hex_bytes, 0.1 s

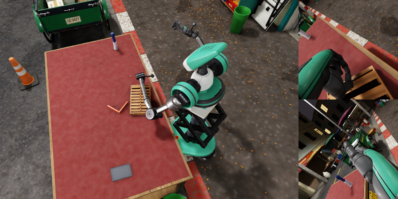R 191 1234 1645, -99 -4 -14, -14 -3 99, 0, tips 64 96 80, 23 80 105, 5 84 111, -13 78 105, -32 68 91. L -80 1513 1225, 3 100 -5, 4 -5 -100, 0, tips 17 -39 106, 19 -52 107, 6 -43 71, -10 -40 63, -21 -39 57. Base. Camera 1579, -1 83 56, 100 2 0

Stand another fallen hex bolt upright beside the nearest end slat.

800800800800800800FFF80080080080080080080080080080080080080080080080980D8468007EE816FFB800800800800800800800800800800800800800800800800800800
